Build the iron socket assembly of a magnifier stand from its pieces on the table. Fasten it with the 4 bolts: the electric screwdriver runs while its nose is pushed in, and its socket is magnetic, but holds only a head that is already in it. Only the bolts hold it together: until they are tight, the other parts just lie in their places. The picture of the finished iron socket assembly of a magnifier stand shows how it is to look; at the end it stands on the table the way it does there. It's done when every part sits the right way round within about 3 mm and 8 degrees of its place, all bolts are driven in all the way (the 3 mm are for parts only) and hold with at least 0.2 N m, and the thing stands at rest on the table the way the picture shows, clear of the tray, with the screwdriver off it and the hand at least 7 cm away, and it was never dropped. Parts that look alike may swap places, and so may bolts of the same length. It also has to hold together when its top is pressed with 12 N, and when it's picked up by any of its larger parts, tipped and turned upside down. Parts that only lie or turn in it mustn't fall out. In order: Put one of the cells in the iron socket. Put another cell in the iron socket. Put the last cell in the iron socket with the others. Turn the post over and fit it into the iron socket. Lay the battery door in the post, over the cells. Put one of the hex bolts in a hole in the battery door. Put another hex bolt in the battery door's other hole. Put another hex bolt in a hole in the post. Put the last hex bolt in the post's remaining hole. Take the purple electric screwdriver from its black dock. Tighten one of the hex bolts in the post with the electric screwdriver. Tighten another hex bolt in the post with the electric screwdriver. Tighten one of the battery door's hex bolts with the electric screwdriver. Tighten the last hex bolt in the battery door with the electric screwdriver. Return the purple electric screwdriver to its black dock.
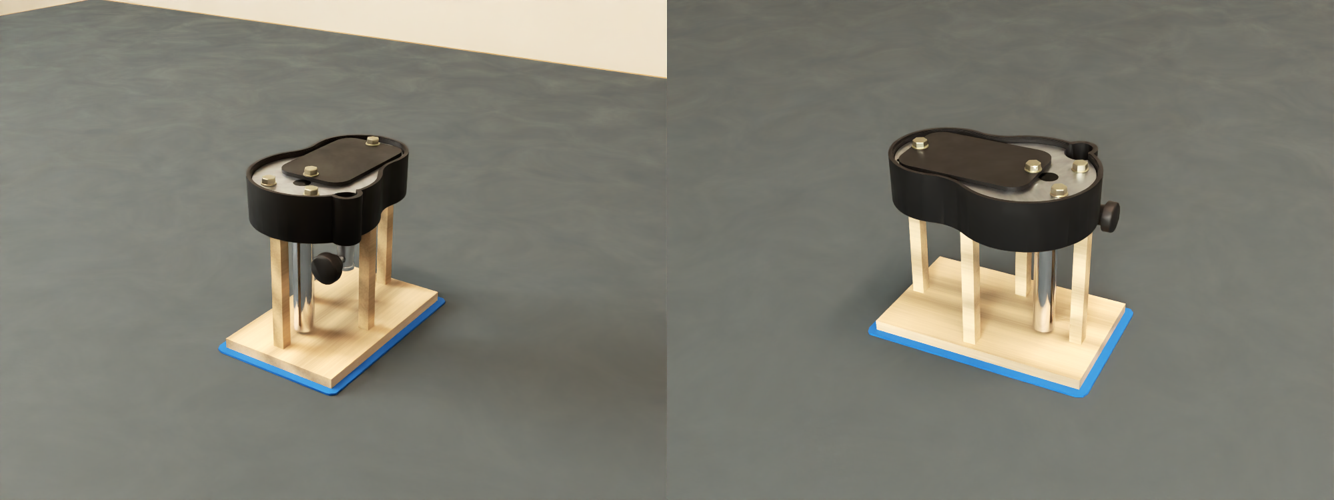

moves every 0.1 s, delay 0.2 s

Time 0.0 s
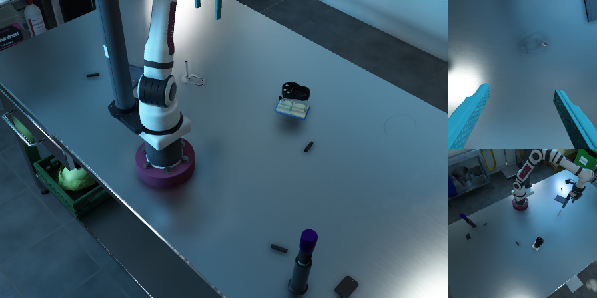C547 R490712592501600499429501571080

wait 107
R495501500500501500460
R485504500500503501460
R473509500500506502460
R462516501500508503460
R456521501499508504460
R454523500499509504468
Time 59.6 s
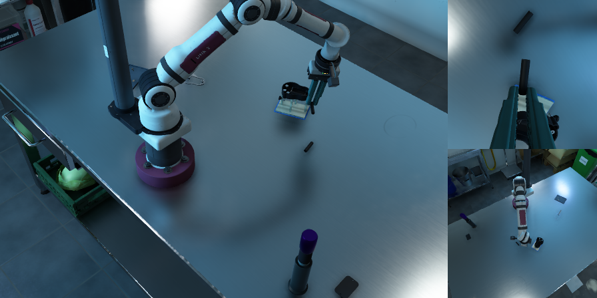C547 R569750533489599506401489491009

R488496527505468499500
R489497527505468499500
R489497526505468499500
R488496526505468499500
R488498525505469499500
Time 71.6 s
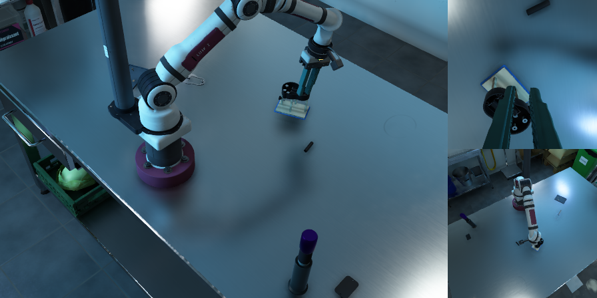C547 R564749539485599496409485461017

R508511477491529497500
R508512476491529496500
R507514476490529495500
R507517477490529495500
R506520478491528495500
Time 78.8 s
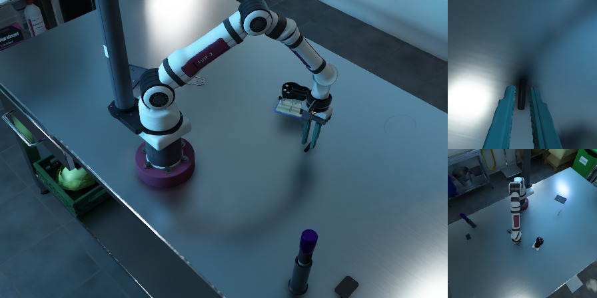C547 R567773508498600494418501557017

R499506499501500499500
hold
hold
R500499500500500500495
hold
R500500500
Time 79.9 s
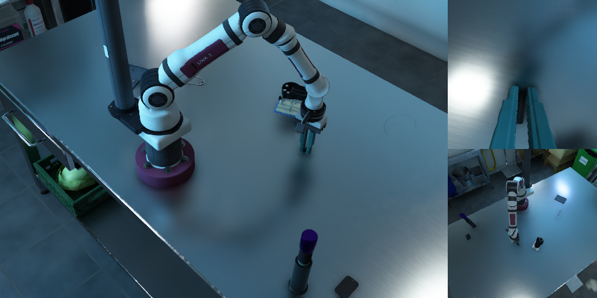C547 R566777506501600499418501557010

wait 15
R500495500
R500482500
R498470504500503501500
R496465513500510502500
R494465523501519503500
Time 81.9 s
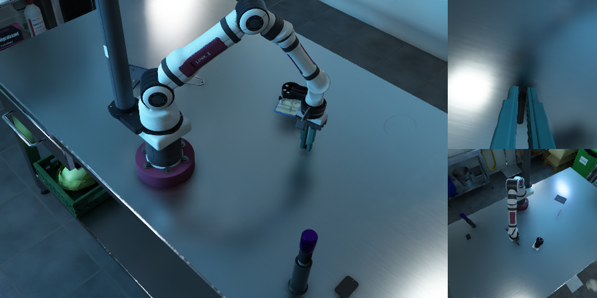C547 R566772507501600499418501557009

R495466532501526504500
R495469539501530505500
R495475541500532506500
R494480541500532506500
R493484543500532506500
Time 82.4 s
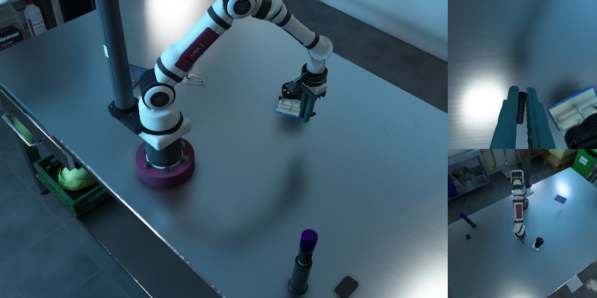C547 R563754522496600501447497585009

R492488544499533506500
R492492543499533506500
R492495542499532506500
R492500540498530506500
R493506534498526505500
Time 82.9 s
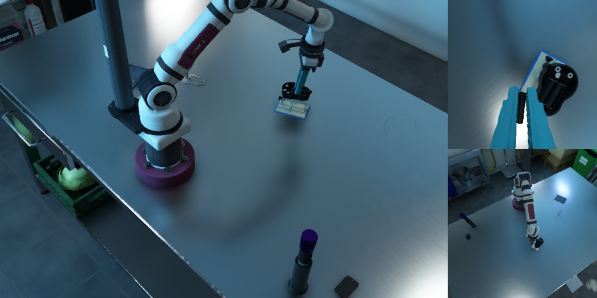C547 R559747543487599503504498600009

R496513522499517503500
R498515511500509502500
R500510504
hold
hold
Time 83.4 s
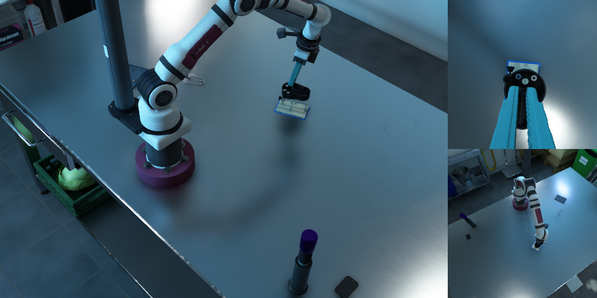C547 R557752556481598505536502593009

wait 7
R500501501
R500503502
R501505502501500499500
R502506501
R502506500
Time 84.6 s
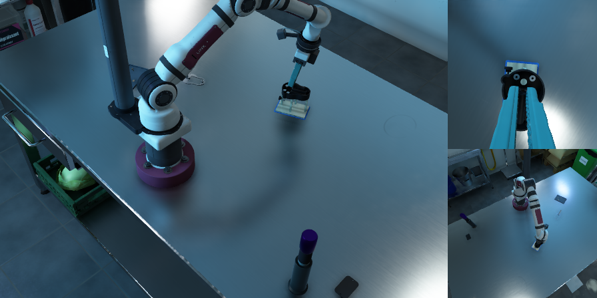C547 R557752556482598505536502593009

R501506500
R501505500
R500505501
R500505500
R500504500
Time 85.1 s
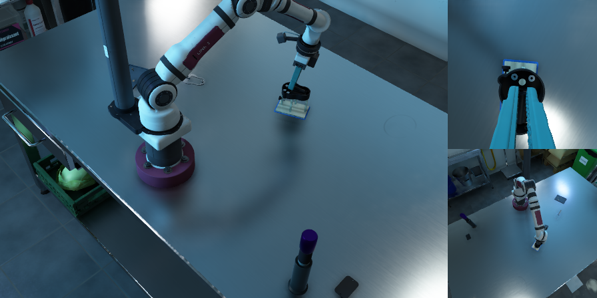C547 R558756556482598506536501593009

R500503499
R501501500
R502500500
R503500500
R503500500
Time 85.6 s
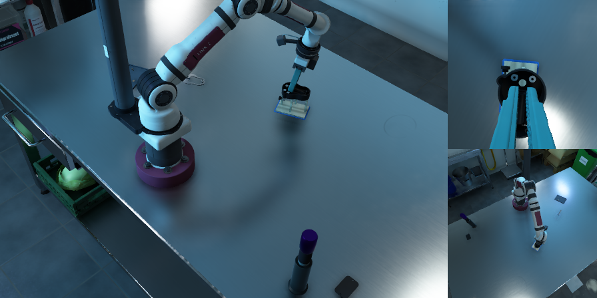C547 R558757556482598506536501593009

hold
hold
hold
hold
hold
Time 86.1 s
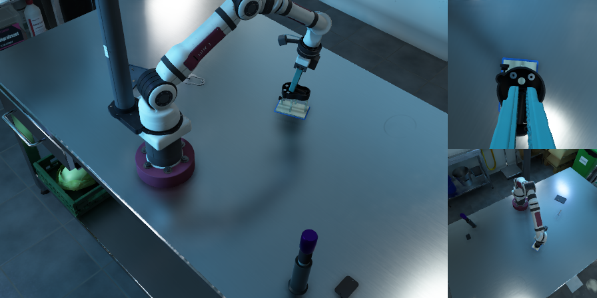C547 R558757556482598506536501593009

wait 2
R501501500500500499503
hold
R501498500
R501494500
R502494498500500500497
R506496495
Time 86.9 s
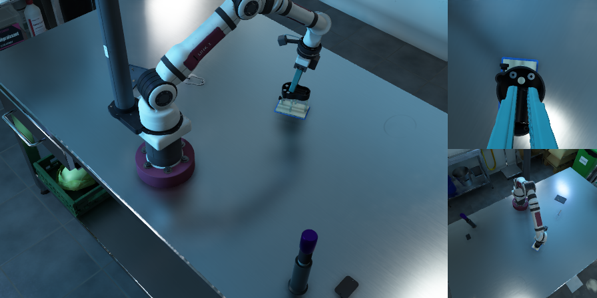C547 R559757556483598506536501593012

R507499495500500500497
R506501497
R503503499500500500497
R501505500
R500505500
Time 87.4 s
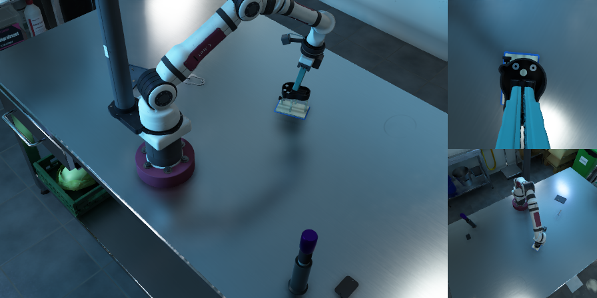C547 R561756555483598506536501593003

R500505501
R501503500
R502502499
R503501498
hold
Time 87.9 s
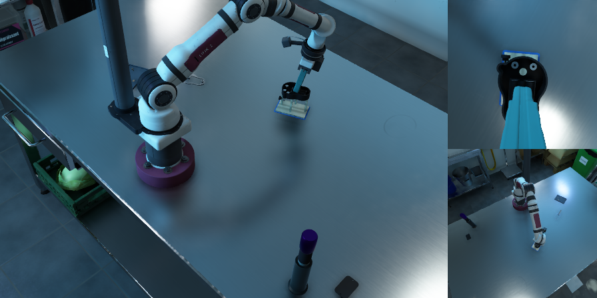C547 R561758555482598506536501593000

R502500499
R502497499
R500493499
R499489500
R499488501500500500540
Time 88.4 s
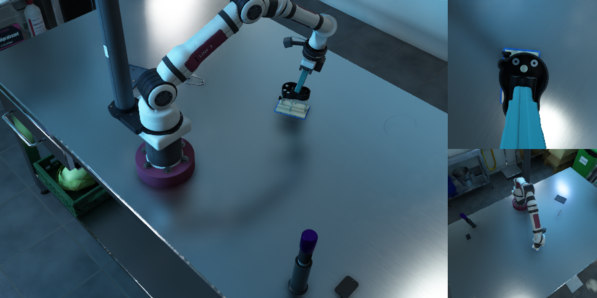C547 R562757554482598506536501593000

R499488501500500500540
R499491500500500500540
R499496500500500500529
hold
R500500500
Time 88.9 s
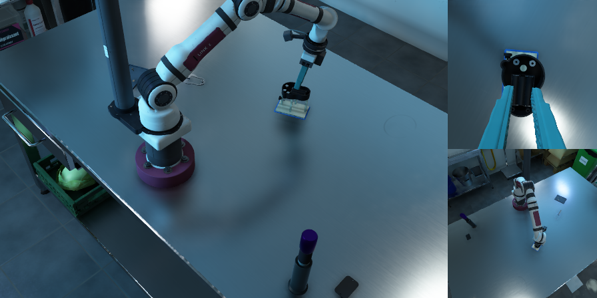C547 R562752554483598506536500593029

hold
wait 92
R500493500
R499481499
R493477499496494500486
R482484500491485499500
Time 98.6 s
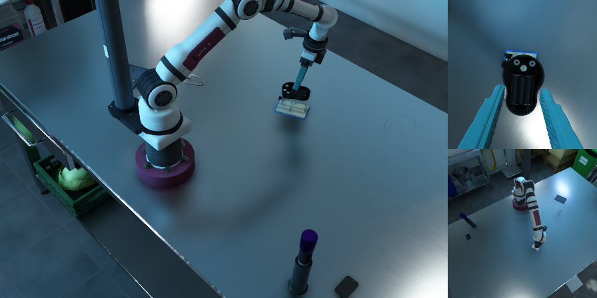C547 R562750554483598506536500593044

R473495500487477499500
R469505498484473500500
R469509497483472500500
R473509497484472499500
R477507497485472499500
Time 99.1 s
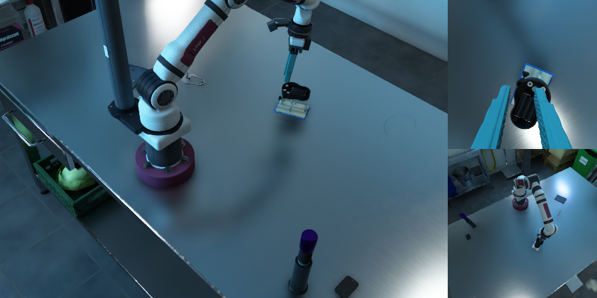C547 R552745554486598485508516598030

R479505498485471499500
R481503499486471499500
R483501499486472499500
R484499500486472499500
R485498501486471499500
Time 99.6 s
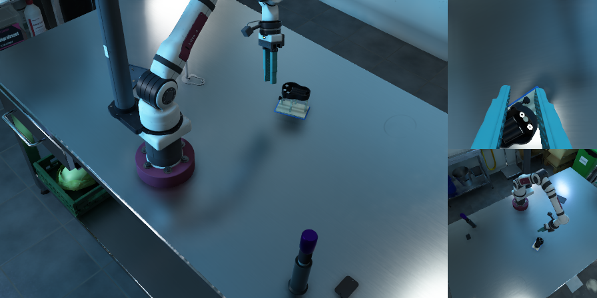C547 R539748553507589454456544578030

R486497503487471499500
R488496506487471499500
R489496508487472498500
R489495510487472498500
R489495511487471498500
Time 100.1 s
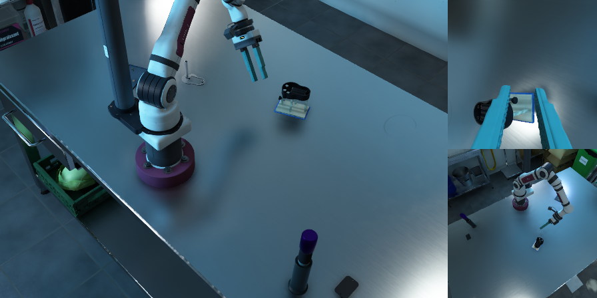C547 R531747554538575446427560532030

R489495512487471499500
R488496513487471499500
R486497515487471498500
R484498517488472498500
R482498518488471498500
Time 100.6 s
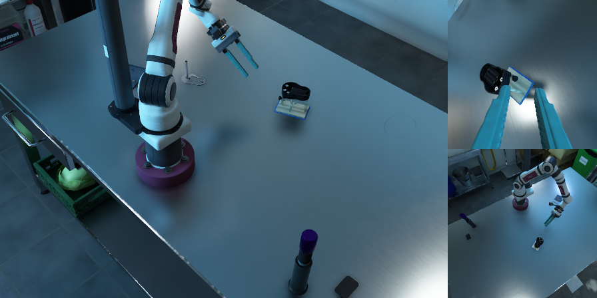C547 R525745561567561458427564477030

R481499519487471498500
R480500520487472497500
R478501521488472497500
R475502521488471497500
R474503520487471497500
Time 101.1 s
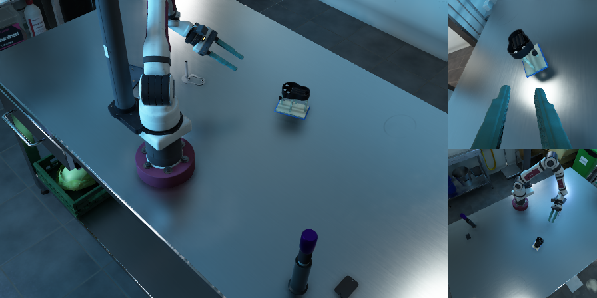C547 R515744571586550486456556430030

R473504519487471497500
R470505518487471497500
R466506515488471496500
R463507513488471496500
R460508512487472496500
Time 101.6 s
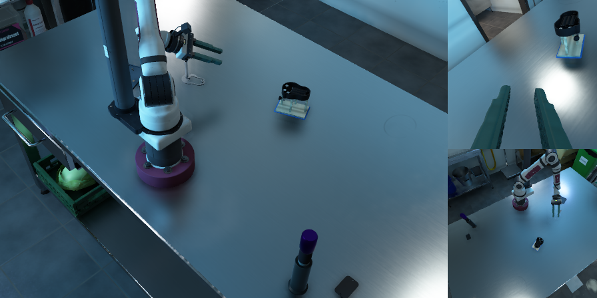C547 R499746580586545523504538408030

R459509510487472495500
R458510507488471495500
R458512503488471495500
R457516499487471495500
R464522498489476496500
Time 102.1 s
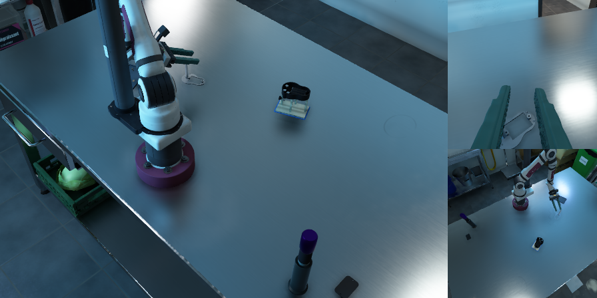C547 R477750585570546555555514418030

R479530500493484497500
R494529505497491499500
R505522510
R508513510499499501500
hold
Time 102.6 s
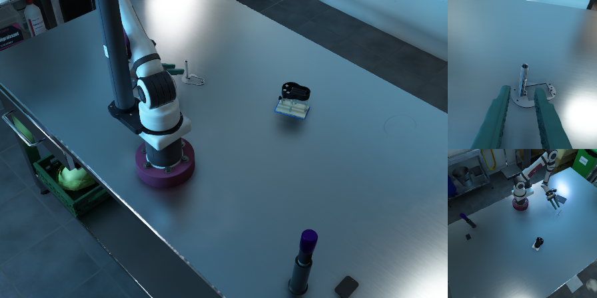C547 R466763586554550568579500438030

hold
hold
R500500501
hold
hold
hold
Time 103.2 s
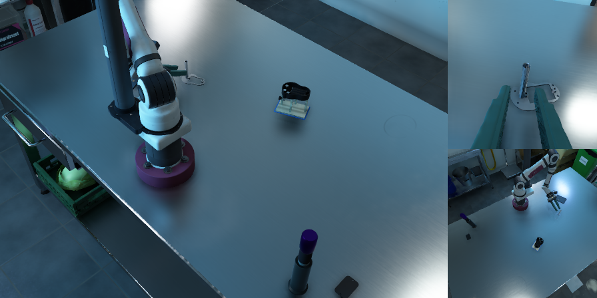C547 R467766588553551568579500438030

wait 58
R503502503
R508506509501500500500
R512509513
R511510513
R508508510
hold
